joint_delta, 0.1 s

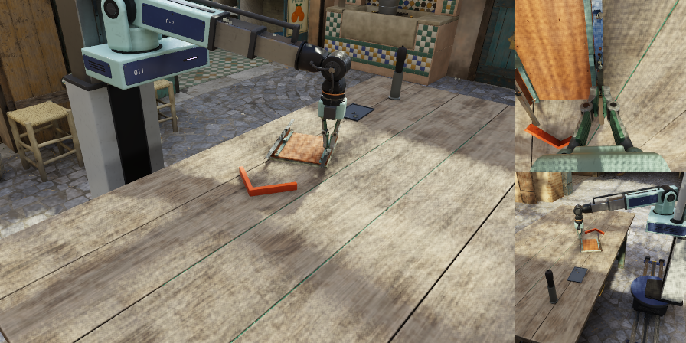R joints -19 80 106 106 0 -80 85, 673 216 65, 0 0 -100, 91 41 0, 6. Torso joints 680. Base. Camera 1292 -750 610, -60 63 -50, 73 68 0

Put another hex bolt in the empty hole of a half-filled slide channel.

R500497500500500503500501 B500500500
